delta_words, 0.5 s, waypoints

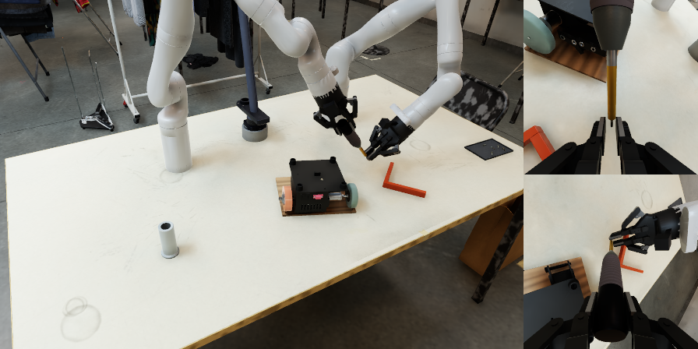R 249 566 1029, 51 86 9, 86 -50 -14, 33. L 376 715 1118, -67 74 -10, -38 -23 90, 13. Camera 787, 1 59 81, 100 -1 0

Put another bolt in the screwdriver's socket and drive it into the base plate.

R left 2 up 4 near 1 tipaway 0 close 10 L right 5 up 5 away 2 close 1
